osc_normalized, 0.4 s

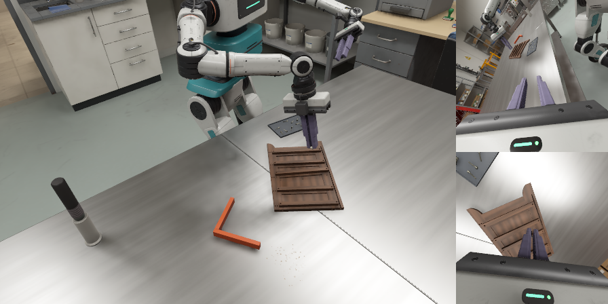R 556 -337 91, 25 -4 -97, 97 4 25, 6. L 439 282 124, 10 -91 -41, -77 19 -61, 27. Base. Camera 798 -1084 703, -48 61 -64, 82 56 -8

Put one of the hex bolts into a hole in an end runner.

[0.311, -0.289, -0.015, -0.372, 0.023, 0.246, 1.00, 0.000, 0.000, 0.000, 0.000, 0.000, 0.000, 0.58, 0.000, 0.000, 0.000]
